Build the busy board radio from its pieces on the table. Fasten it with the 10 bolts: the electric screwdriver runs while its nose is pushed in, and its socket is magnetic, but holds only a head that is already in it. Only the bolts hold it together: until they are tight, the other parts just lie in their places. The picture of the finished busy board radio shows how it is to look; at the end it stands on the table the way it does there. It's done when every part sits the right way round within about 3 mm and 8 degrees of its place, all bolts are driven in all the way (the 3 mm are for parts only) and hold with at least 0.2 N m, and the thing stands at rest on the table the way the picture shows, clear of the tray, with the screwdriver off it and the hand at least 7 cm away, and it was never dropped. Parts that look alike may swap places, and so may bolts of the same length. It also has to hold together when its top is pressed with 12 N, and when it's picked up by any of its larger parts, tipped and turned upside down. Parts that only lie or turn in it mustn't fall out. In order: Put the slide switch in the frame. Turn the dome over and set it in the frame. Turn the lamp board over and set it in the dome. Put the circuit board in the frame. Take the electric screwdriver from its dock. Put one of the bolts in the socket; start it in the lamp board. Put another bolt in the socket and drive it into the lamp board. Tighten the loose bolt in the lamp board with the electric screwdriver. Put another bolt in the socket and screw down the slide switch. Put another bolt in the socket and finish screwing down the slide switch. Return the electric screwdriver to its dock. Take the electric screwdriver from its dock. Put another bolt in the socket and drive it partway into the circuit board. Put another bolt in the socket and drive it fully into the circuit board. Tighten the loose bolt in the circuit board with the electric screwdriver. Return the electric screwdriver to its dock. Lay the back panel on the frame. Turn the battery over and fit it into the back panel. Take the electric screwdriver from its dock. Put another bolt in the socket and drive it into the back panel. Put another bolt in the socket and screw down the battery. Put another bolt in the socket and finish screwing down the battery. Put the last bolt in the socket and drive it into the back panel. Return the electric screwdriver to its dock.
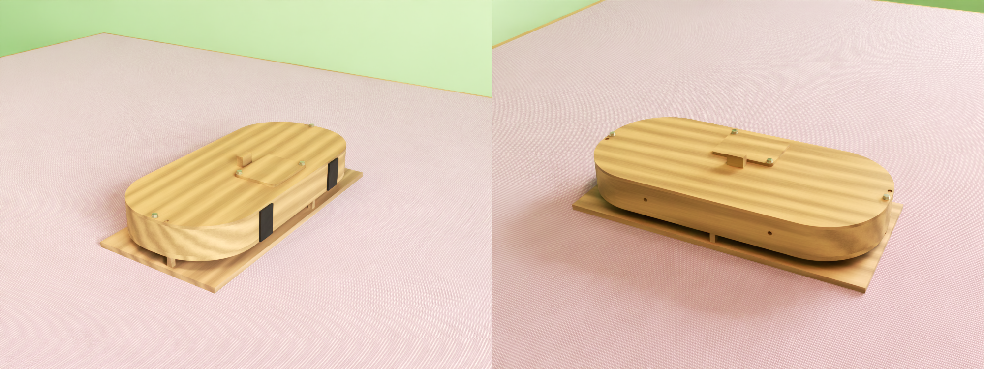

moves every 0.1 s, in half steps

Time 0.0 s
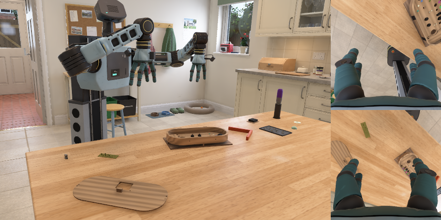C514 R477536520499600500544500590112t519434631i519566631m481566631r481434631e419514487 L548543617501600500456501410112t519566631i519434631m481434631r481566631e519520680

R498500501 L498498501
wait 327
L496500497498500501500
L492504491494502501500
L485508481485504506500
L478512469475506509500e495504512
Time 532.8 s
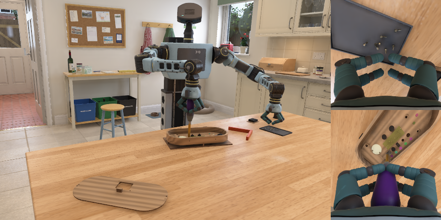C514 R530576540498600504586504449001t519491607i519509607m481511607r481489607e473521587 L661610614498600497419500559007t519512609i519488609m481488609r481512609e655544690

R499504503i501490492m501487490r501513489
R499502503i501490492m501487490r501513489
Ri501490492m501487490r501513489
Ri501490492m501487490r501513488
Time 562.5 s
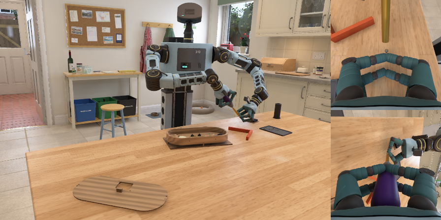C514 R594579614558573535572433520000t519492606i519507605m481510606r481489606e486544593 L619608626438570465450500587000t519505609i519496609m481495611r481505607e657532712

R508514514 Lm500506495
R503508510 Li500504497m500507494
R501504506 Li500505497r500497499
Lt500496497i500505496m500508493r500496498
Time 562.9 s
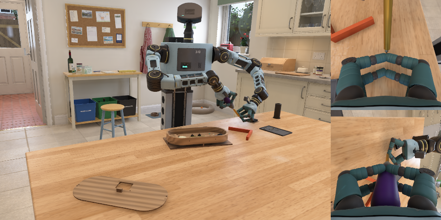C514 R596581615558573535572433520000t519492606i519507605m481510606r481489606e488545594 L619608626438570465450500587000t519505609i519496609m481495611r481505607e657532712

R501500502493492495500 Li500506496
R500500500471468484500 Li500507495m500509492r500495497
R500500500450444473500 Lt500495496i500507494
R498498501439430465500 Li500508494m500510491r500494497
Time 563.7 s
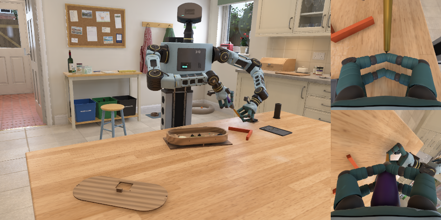C514 R596581614559574533540438568000t519492606i519507605m481510606r481489606e488544593 L619608626438570465450500587000t519505609i519496609m481495611r481505606e657532712

R497498504560570533500 Lt500493494r500492495
R497498504580592544500 Li500511491m500513488
R497498504586598548500 Lt500492494r500491494
R497498504587600550500 Lt500492493i500512490m500514487
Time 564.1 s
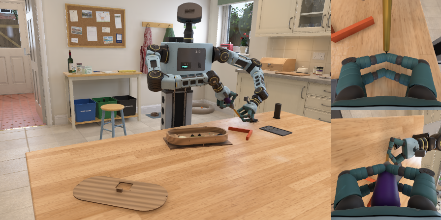C514 R596581615558573536577436506000t519492606i519507605m481510606r481489606e488545594 L619608626438570465450500587000t519505609i519496609m481495611r481505606e657532712

R497498504577590544500 Li500512489r500490493
R497496504551560529500 Lt500491493i500513489m500515486
R497498504518520511500 Lt500491492i500513488m500515485r500489492
R499498503479474487500 Li500514488
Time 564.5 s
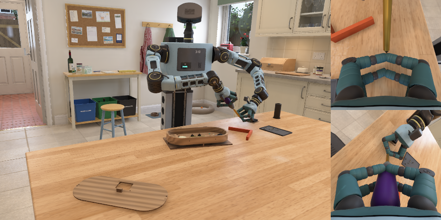C514 R596581616558572537581453466000t519492606i519507605m481510606r481489606e488547595 L619608626438570465450500587000t519505609i519496609m481496610r481505606e657532712

R499500503452444472500e503486494
R501500502439430465500
R498500501444436470500
R498500501463458479500 Li500513489m500515486
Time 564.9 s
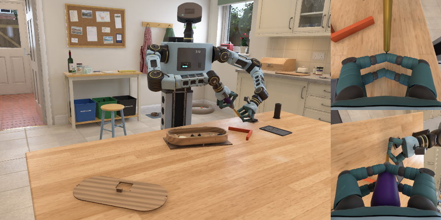C514 R596581616558573535576436509000t519492606i519507605m481510606r481489606e488545594 L619608626438570465450500587000t519505609i519496609m481496610r481505606e657532712

Lt500493494i500510491m500512489r500492495
R498498501 Lt500495496i500507494m500509492r500495498
Lt500497498i500504497m500506495r500498500
Lm500505495r500499500
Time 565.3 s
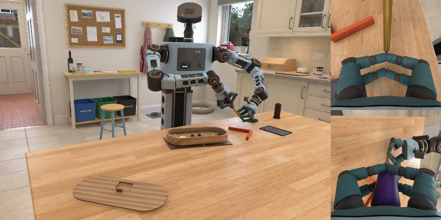C514 R596581615558574535572434520000t519492606i519507605m481510606r481489606e488545594 L619608626438570465450500587000t519505609i519496609m481495611r481505607e657532712

hold
Lm500506494r500497499
Lm500507494
Lt500496497i500506496m500508493r500496498
Li500506495
Li500507495r500495498
Lt500495496m500509492r500494497
R496496500 Li500508494m500510491
R494496501 Lt500494495i500509493r500494496
R493494499 Lm500511490r500493496
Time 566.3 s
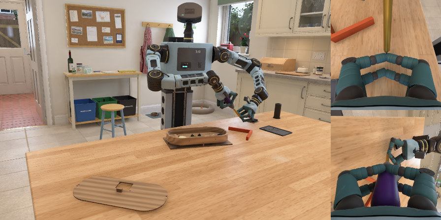C514 R596581615558574535572434520000t519492606i519507605m481510606r481489606e488545594 L619608626438570465450500587000t519505609i519496609m481495611r481505606e657532712

Lt500493495
R496496500 Lt500493494i500510492m500512489r500492495
Li500511491
Lt500492494m500513488r500491494
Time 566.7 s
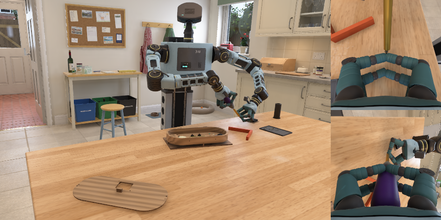C514 R596581615558574535572434520000t519492606i519507605m481510606r481489606e488544594 L619608626438570465450500587000t519505609i519496609m481495611r481505606e657532712

hold
Lt500494496i500508494m500510491r500494497
Lt500496497i500505496m500507494r500497499
Lt500498498i500504497m500505495r500499500
R496496500
R493494499
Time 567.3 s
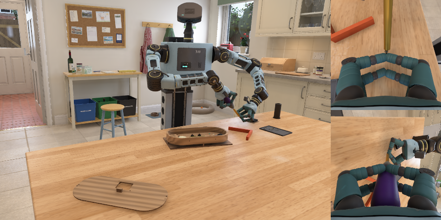C514 R596581615558574535572434520000t519492606i519507605m481510606r481489606e488544594 L619608626438570465450500587000t519505609i519496609m481495611r481506607e657532712

R488490495 Lt500497497m500506494r500497499
R486484492 Lm500507494
R484482488 Lt500496497i500505496r500496498
R483480486 Li500506496m500508493
